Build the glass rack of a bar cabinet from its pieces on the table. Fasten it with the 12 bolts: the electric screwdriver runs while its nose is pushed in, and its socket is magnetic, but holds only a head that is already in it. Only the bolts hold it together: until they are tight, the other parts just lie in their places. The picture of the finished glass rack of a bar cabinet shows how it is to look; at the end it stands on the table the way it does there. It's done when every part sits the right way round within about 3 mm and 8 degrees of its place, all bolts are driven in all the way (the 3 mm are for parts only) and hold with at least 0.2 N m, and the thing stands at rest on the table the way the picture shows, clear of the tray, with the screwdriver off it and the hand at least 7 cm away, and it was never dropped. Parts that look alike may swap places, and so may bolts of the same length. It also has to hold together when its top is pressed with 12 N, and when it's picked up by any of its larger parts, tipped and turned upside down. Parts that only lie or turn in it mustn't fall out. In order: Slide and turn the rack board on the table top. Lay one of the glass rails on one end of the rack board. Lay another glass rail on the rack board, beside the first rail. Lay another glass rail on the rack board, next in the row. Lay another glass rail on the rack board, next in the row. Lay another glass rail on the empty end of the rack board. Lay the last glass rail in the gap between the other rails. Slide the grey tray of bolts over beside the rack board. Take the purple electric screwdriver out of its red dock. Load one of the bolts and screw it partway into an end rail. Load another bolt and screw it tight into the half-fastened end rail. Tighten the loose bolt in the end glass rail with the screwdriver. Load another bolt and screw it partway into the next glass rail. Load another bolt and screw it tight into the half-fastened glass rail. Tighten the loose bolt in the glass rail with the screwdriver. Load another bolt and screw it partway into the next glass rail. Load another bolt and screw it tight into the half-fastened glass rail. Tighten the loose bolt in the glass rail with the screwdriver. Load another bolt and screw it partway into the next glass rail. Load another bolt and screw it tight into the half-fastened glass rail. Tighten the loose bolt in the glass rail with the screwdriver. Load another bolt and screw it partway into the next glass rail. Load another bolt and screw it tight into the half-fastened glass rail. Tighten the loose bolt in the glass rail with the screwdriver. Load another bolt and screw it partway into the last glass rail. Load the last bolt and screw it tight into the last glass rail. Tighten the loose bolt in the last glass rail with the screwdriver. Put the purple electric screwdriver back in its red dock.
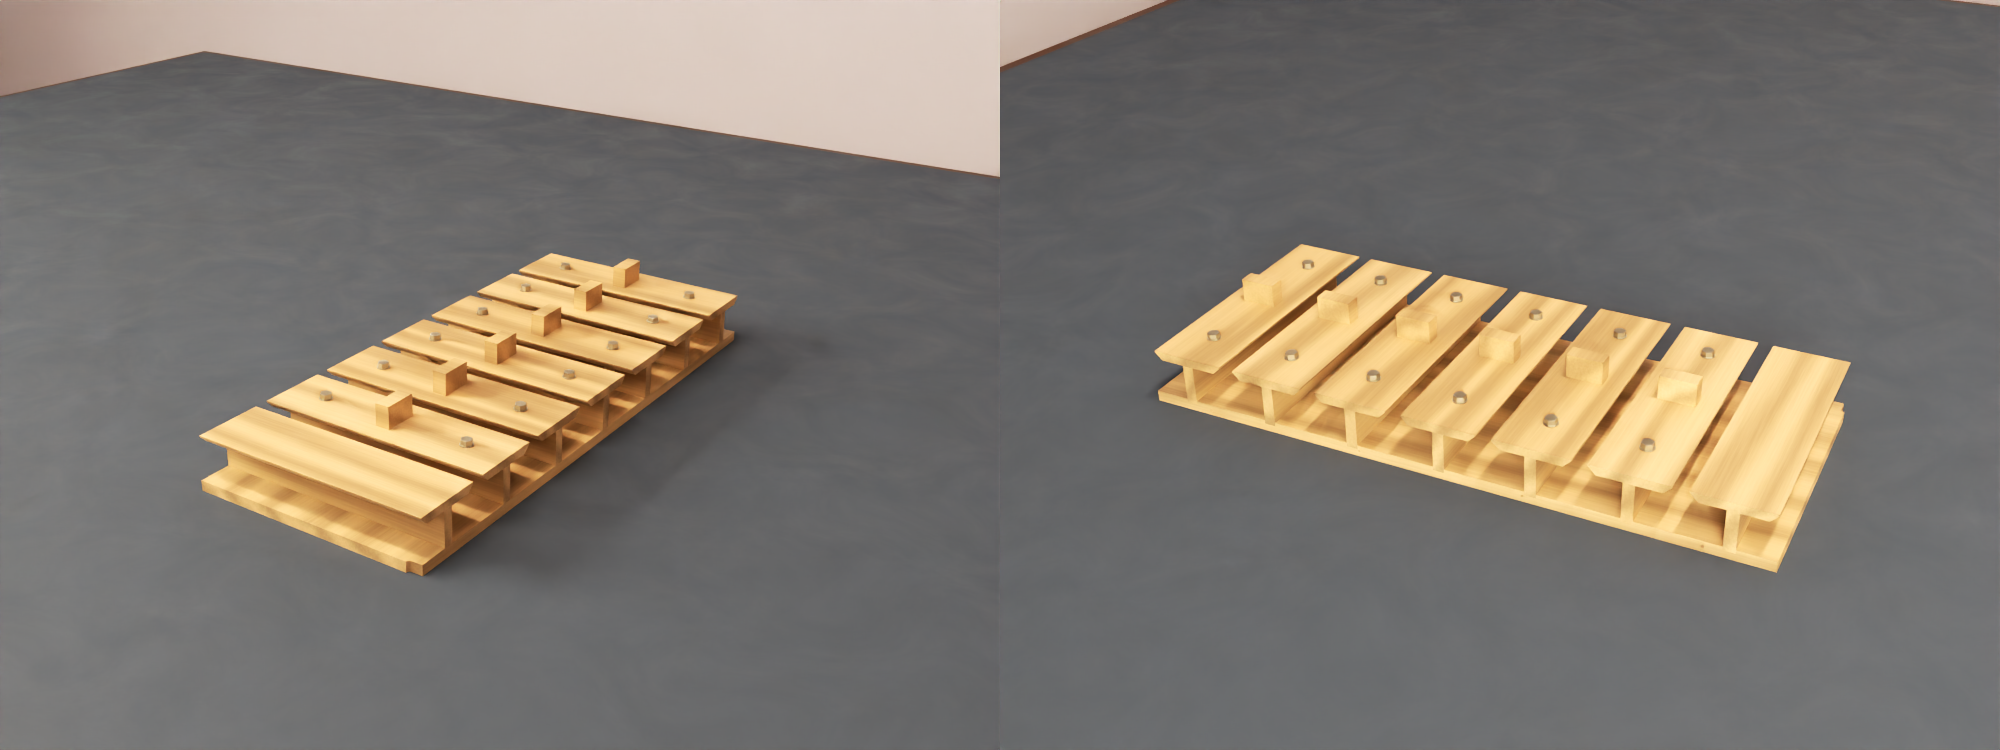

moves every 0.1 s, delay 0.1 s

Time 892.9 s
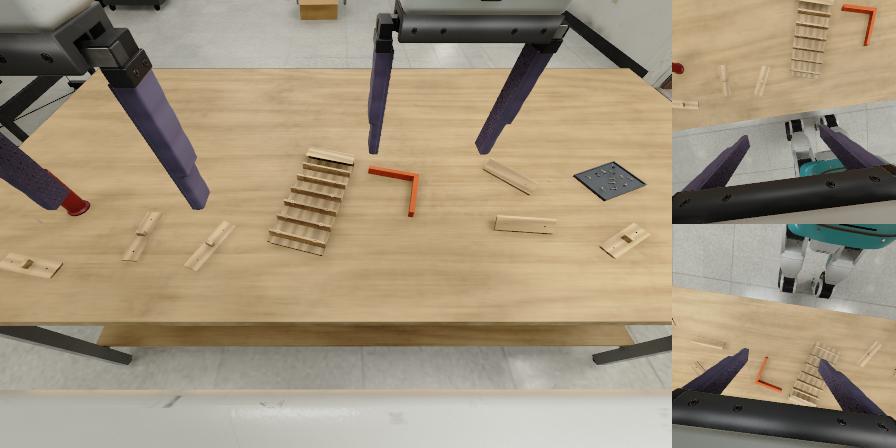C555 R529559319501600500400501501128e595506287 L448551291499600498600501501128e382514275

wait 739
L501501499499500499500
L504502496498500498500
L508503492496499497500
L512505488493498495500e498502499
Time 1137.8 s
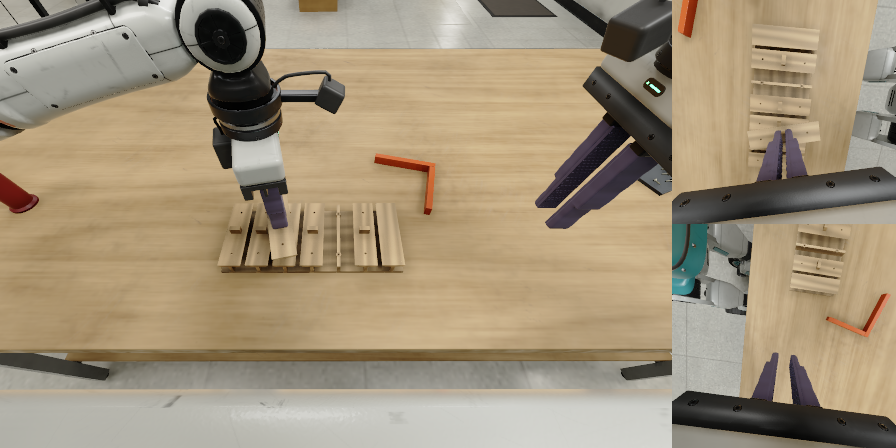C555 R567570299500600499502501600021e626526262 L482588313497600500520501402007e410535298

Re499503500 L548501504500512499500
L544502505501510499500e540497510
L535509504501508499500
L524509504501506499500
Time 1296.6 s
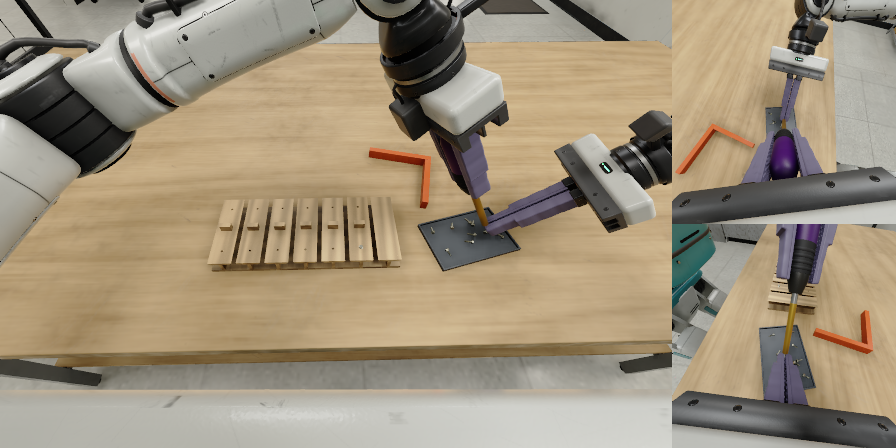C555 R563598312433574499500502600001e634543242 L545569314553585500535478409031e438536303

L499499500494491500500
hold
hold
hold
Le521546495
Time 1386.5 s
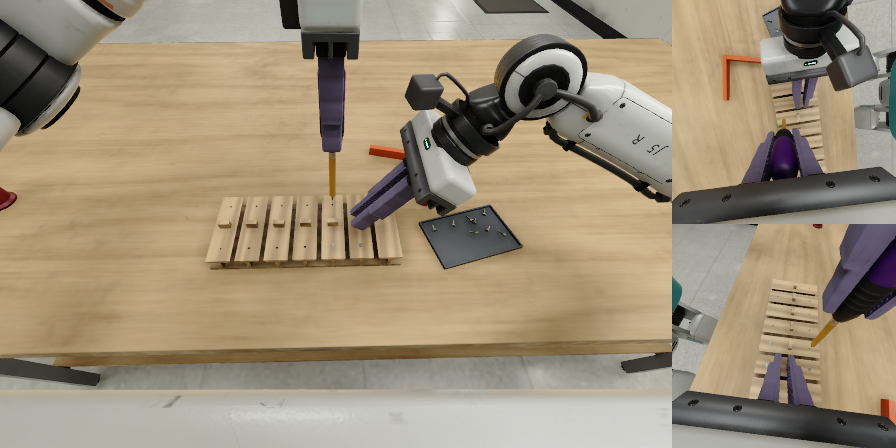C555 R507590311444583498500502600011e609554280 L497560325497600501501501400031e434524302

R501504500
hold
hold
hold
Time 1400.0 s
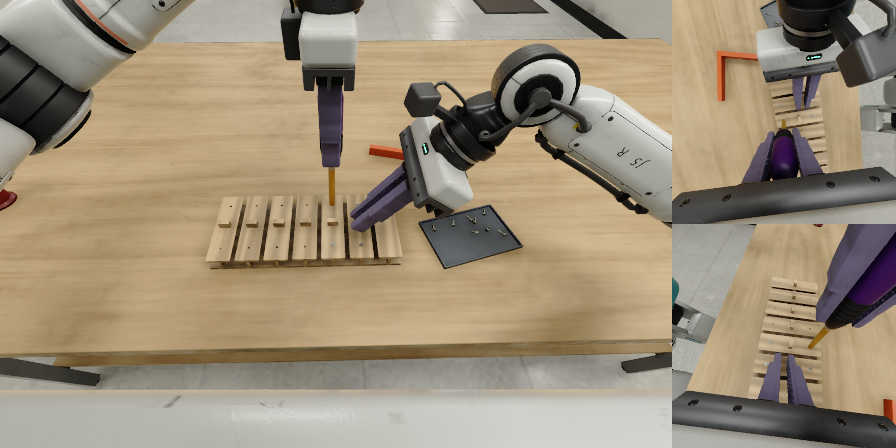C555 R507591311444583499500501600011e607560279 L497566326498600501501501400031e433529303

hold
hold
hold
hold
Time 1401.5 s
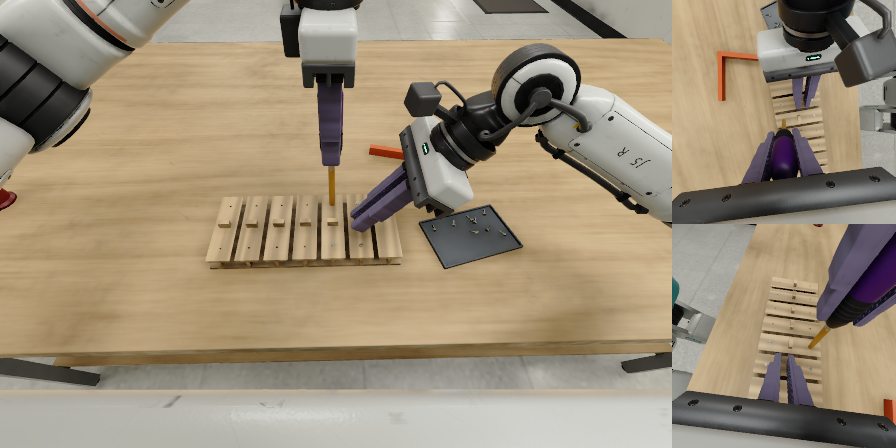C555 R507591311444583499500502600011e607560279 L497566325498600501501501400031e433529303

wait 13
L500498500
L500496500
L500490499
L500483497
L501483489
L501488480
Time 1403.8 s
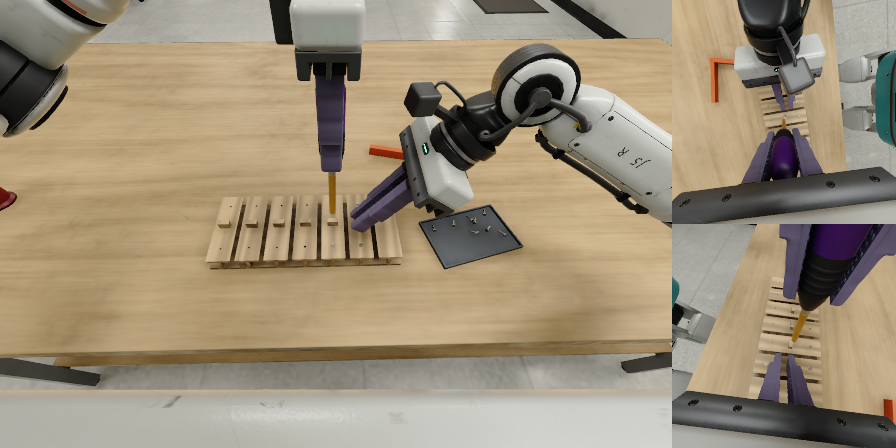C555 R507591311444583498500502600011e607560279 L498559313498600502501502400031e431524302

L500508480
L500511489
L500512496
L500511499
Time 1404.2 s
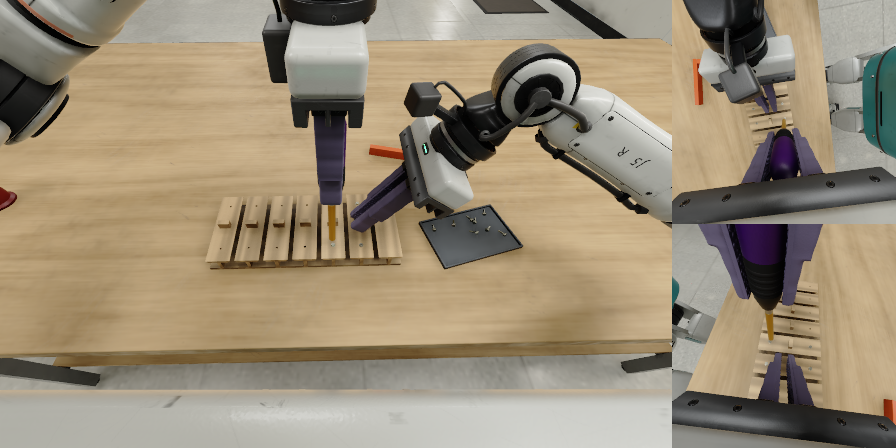C555 R507591311444583499500502600011e607560279 L497562304498600502501502400031e430527302

L500508500
L500504500
L500504500
hold
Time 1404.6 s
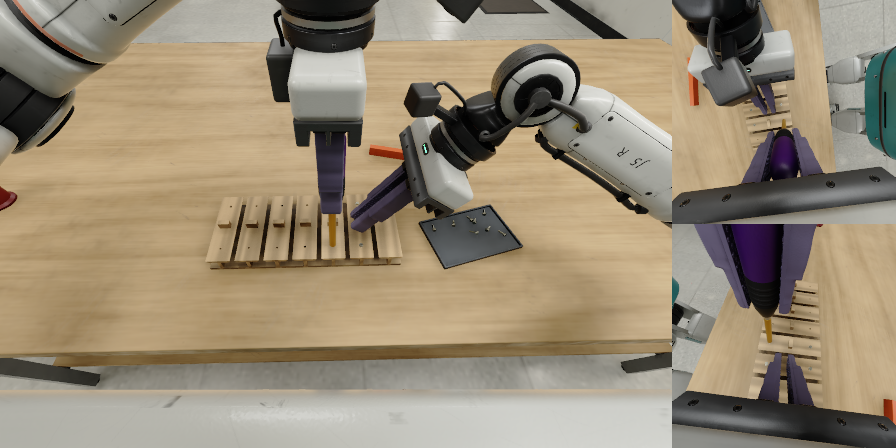C555 R507591311444583499500502600011e607560279 L497565304498600501501501400031e429529302

hold
hold
L500504500
L500505500
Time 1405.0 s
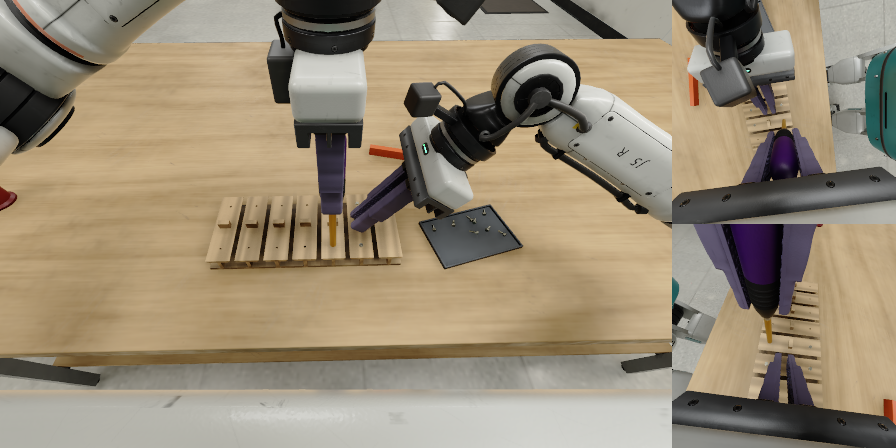C555 R507591311444583499500502600011e607560279 L498565304498600502501502400031e429529302

L500505500
L499504500
hold
hold
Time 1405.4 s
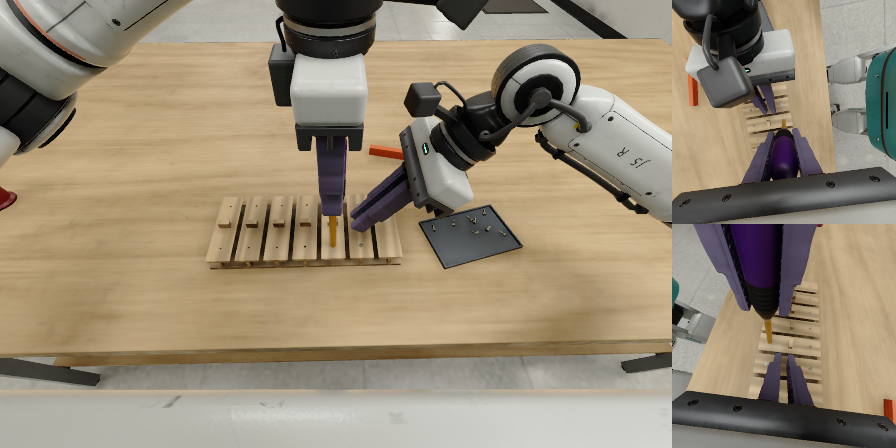C555 R507591311444583499500502600011e607560279 L498566304498600502501502400031e429529302

L500504500
hold
hold
hold
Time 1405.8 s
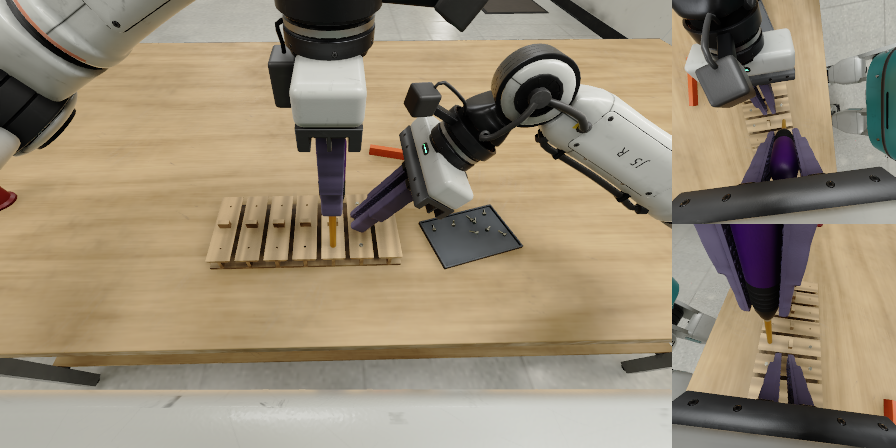C555 R507591311444583499500502600011e607560279 L498566304498600502501502400031e429529302

hold
hold
hold
hold
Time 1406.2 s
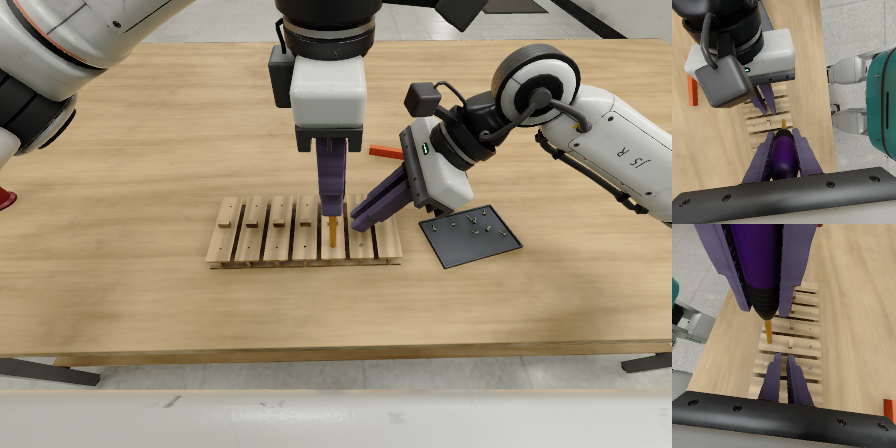C555 R507591311444583499500502600011e607560279 L498566304498600502501502400031e429529302

L499504500
hold
hold
hold
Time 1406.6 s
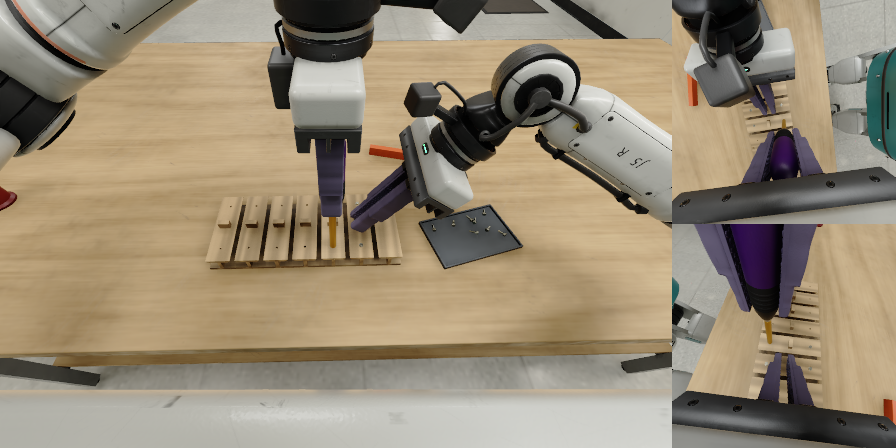C555 R507591311444583499500502600011e607560279 L498566304498600502501502400031e429529302

hold
hold
L500504500
hold
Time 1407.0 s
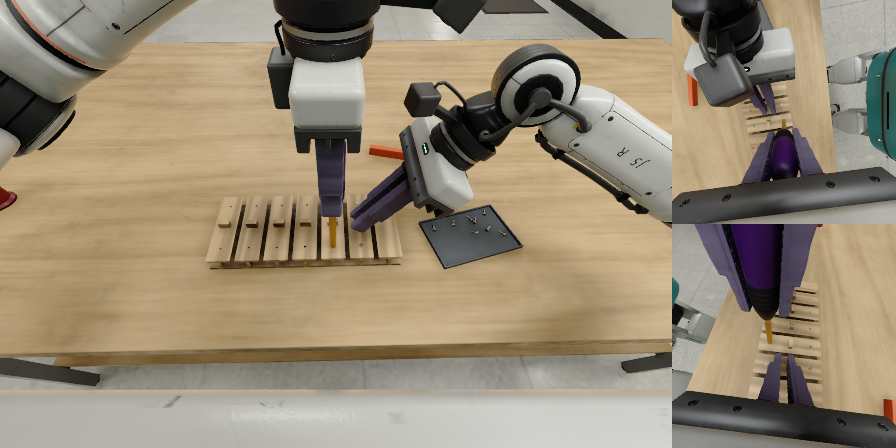C555 R507591311444583499500502600011e607560279 L498566304498600502501502400031e429529302

hold
hold
hold
hold
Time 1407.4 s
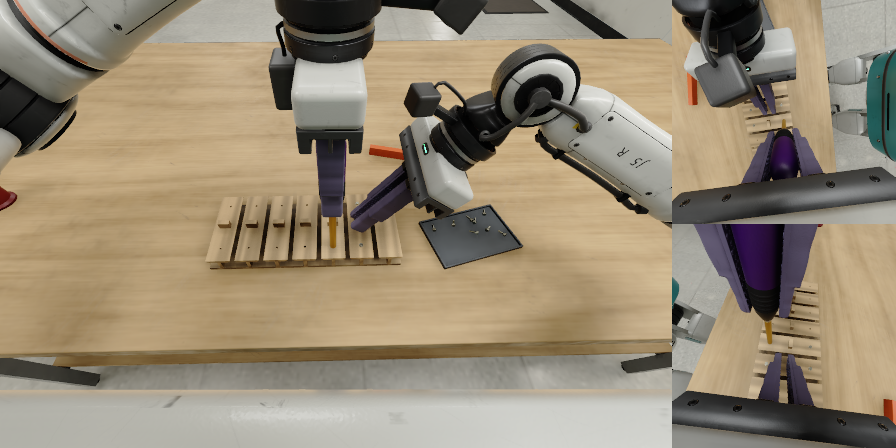C555 R507591311444583499500502600011e607560279 L498566304498600502502502400031e429529302

hold
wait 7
L500501500
L500498500
hold
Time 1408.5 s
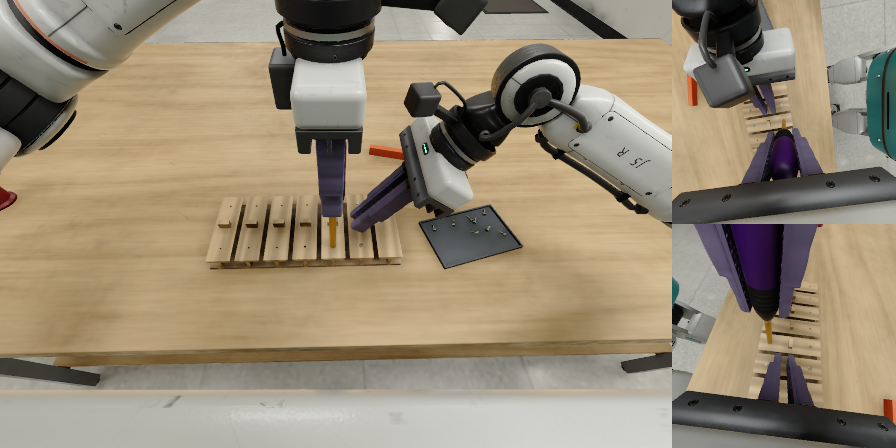C555 R507591311444583499500502600011e607560279 L498566304498600502501502400031e429529302

L499500500
hold
hold
Le503503501
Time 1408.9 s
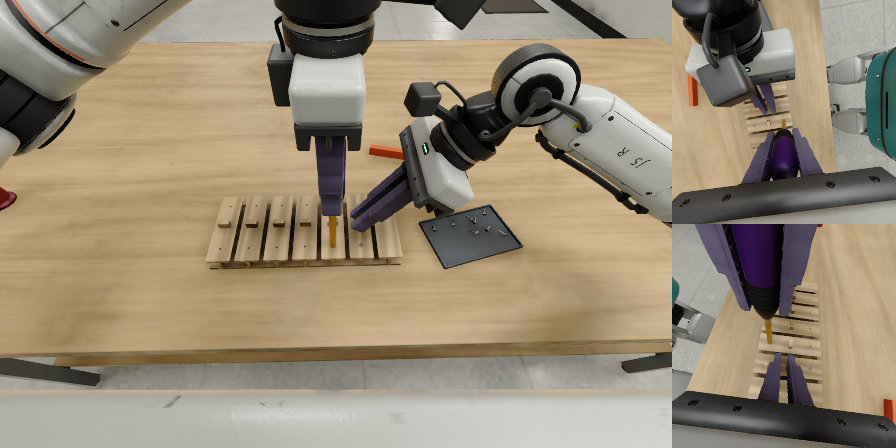C555 R507591311444583499500502600011e607560279 L498566304498600501501501400031e429529302

Re499500500
hold
hold
hold
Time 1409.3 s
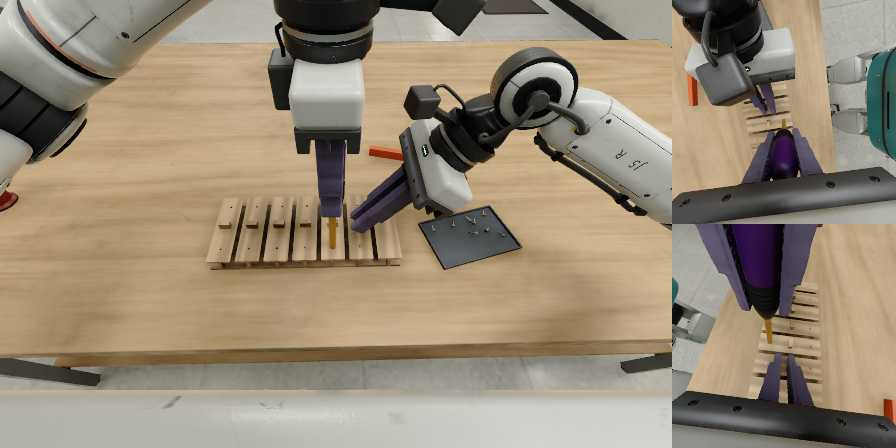C555 R507592311444583498500502600011e607560279 L497566304498600501501501400031e430531302

hold
hold
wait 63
L500499500e499495500
L500498500e498491499
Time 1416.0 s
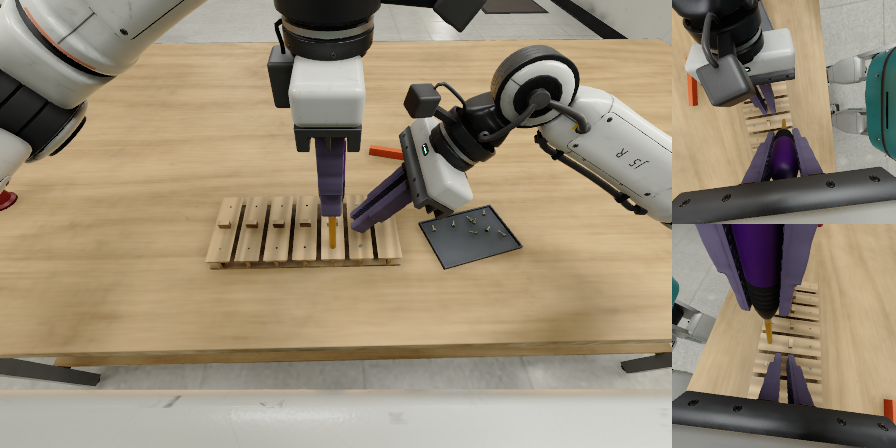C555 R507592311444583498500502600011e607560279 L497566304498600501501501400031e430531302

L500496500e498489499
L500493501e498488499
L500492500
R500500499 L500494500e498489499
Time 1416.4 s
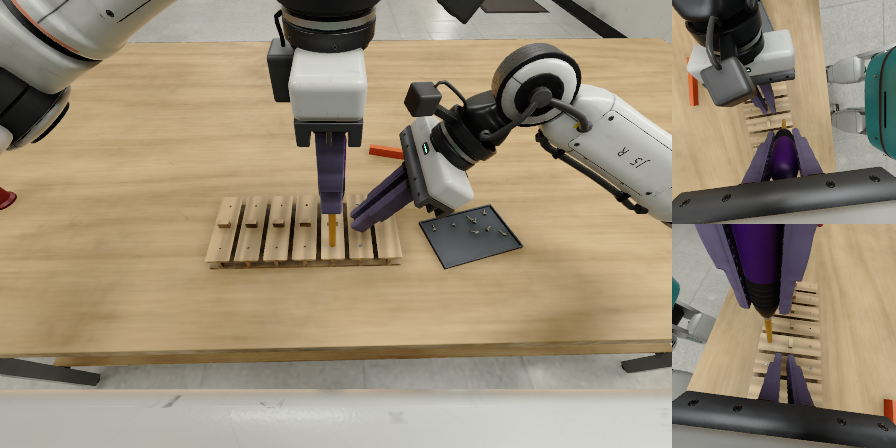C555 R507592311444583498500502600011e607560279 L497565304498600501501501400031e429527302

R500498500499501500500 L500496501
R501494500499503500500
R503490501498506500500
R507489502496513500500
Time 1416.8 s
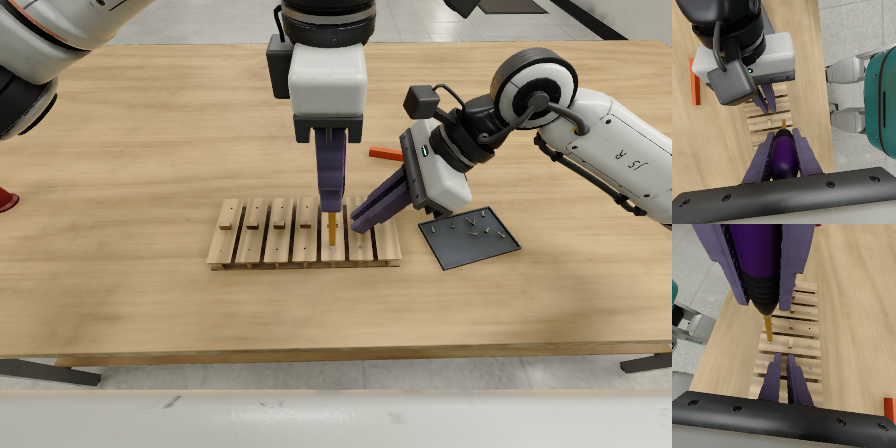C555 R507592311444583499502503600011e608560279 L497564304498600501501501400031e428525302

R510491503493520500500
R514495503491527501500
R517499504489532501500
R518502503488534501500
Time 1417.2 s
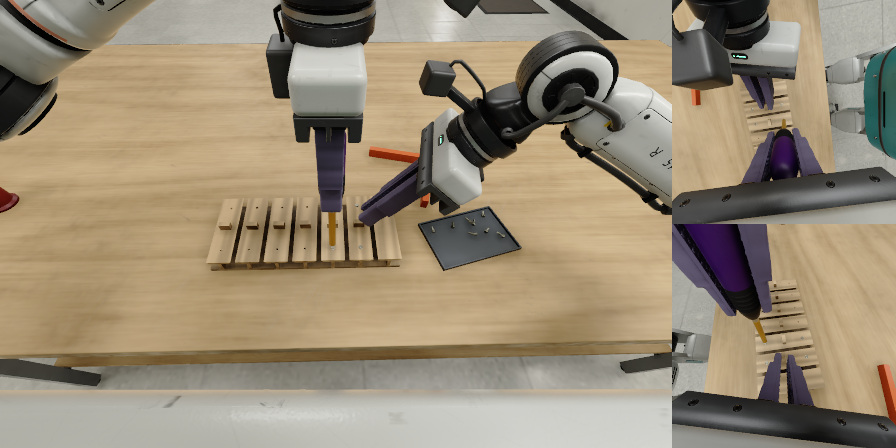C555 R511588312445583507530512595011e612558276 L497564304498600501501501400031e428525302

R519502503488535501500 L500498500e499494499
R519502503488535501500 L500495499
R519502503488535501500 L501490500500499499500e497487497
R520502503488535501500 L504487502499496496500e493482496
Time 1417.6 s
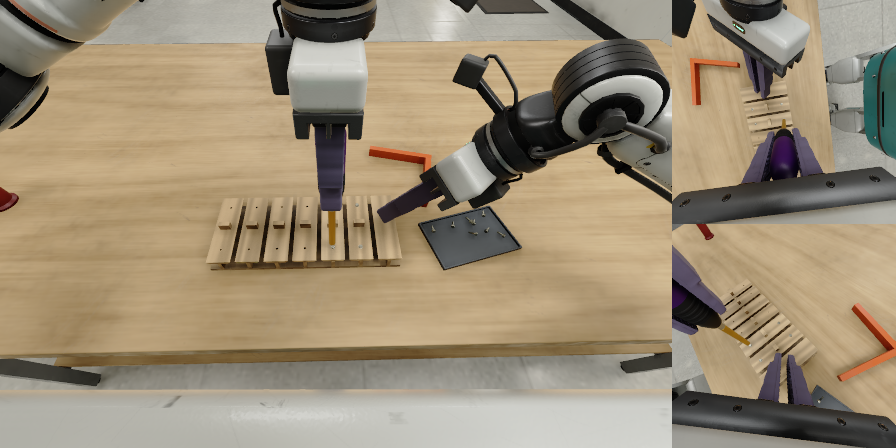C555 R519588313450585520572528563011e617556271 L497563304498600501501501400031e428523302

R520502502488535501500 L508485504498492492500e488482494
R520503501487534500500 L513486507496487487500e481486493
R520504502487535500500 L517490510495483482500
R519502502488535501500 L520492513494479477500
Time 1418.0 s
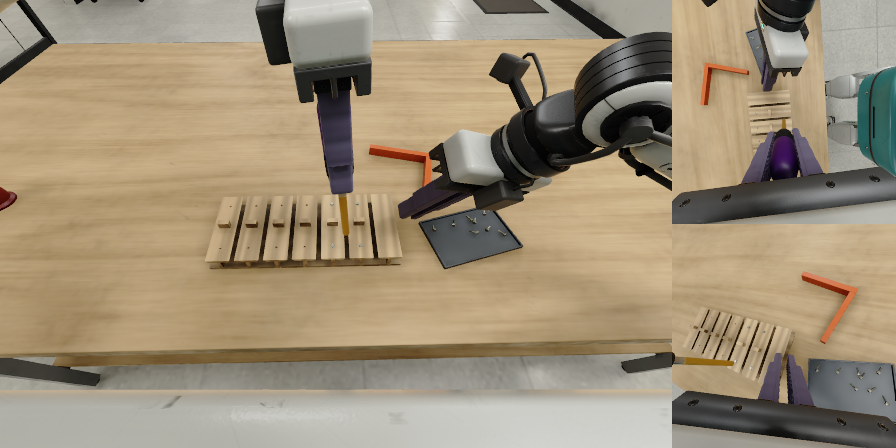C555 R527588314462589527592536512011e618554270 L501557306509600498513497401031e423515299

R519502501488535501500 L521495514493478476500
R520502501488535500500 L519495514494480479500
R521503500488535500500 L515496511496484483500
R521503500488535501500 L510496507497489488500
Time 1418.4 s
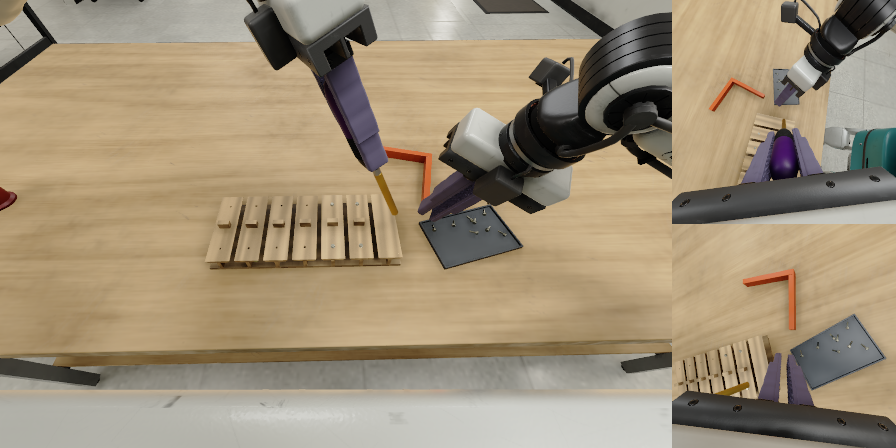C555 R537589316477594526581533451011e617553272 L511554312545589498541477412031e411526297

R520502500488535501500 L506498504498494493500
R520502499488534500500e501489503
R519502498488534500500e503485501
R519501498488535501500e504484500 L500498499500500500500
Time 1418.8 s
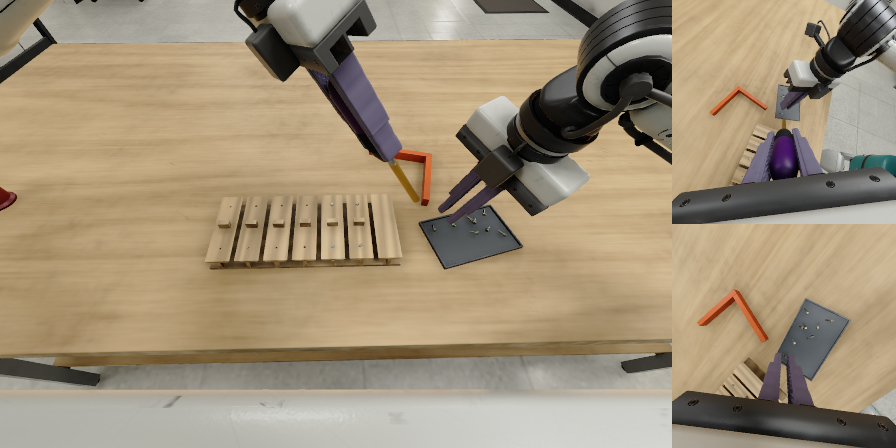C555 R544590316487597519549523416011e617551273 L513554314553585499545471416031e409528297

R518501498488534501500e504487499 L500499500
R516501499489530501500
R512501499492524500500
R508502499494516500500
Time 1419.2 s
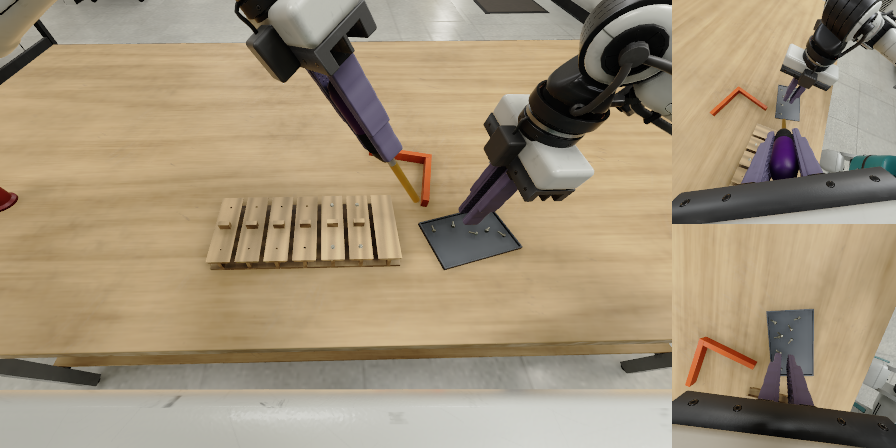C555 R552591316492599507502507400011e618547272 L513554314553585499545471416031e409528297

R505501500497509500500e502494499
R503501500499504500500
R501500500
hold
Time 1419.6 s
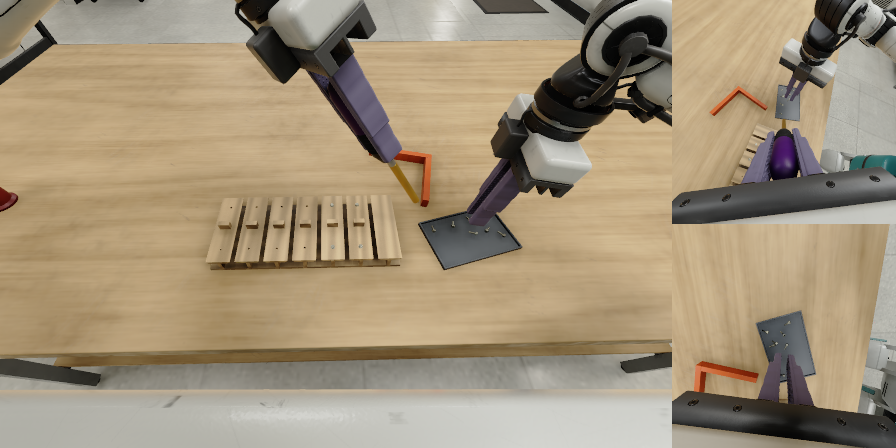C555 R555592316493600502485501401011e619545272 L513554314553585499545471416031e409528297

hold
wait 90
R500500500500500500503
R500502500500502500500
R500507500500504500500
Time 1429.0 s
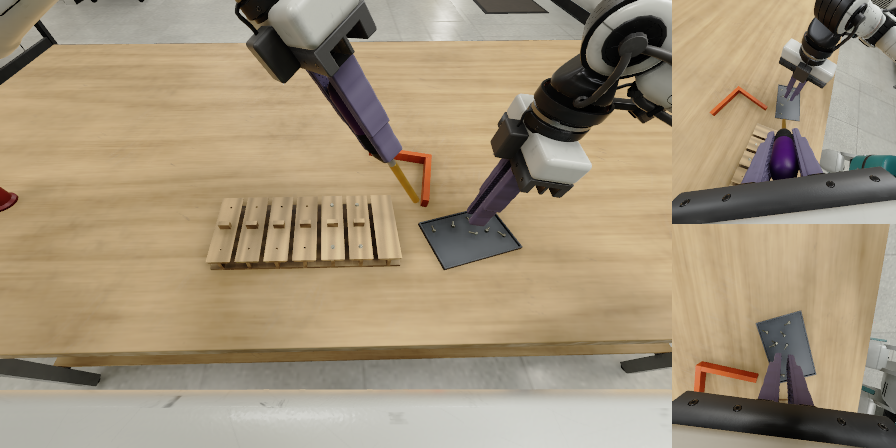C555 R555592316493600502485501401011e619545272 L513554314553585499545471416031e409528297

R500513500500506500500
R500518500500507500495
R501518500500506500500
R501515500500504500500
